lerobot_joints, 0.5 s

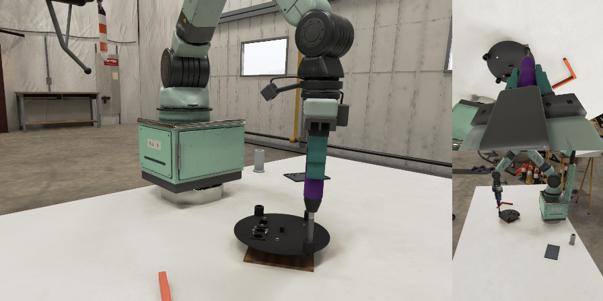R joints 15 39 12 102 -12 40 -34, 488 -85 954, 0 0 -100, 61 -80 0, 33. Camera 806 -572 1091, -74 65 -19, 66 75 2
{"j1.pos": 15.1, "j2.pos": 38.9, "j3.pos": 11.9, "j4.pos": 102.2, "j5.pos": -11.6, "j6.pos": 40.1, "j7.pos": -34.2, "grip.pos": 36}

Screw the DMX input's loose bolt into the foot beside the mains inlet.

{"j1.pos": 16.7, "j2.pos": 32.5, "j3.pos": 12.8, "j4.pos": 108.1, "j5.pos": -10.6, "j6.pos": 40.5, "j7.pos": -35.1, "grip.pos": 0}
